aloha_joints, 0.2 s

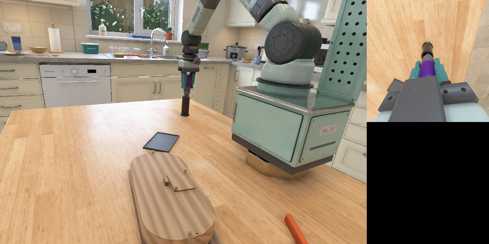R joints 84 45 -2 97 3 37 -3, 39 -541 154, 1 0 -100, -100 -7 -1, 34. Camera 606 414 370, -47 -81 -35, -87 48 7
[1.471, 0.787, -0.039, 1.700, 0.056, 0.654, -0.044, 0.37]

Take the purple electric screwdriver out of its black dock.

[1.466, 0.725, -0.046, 1.695, 0.055, 0.720, -0.042, 0.00]
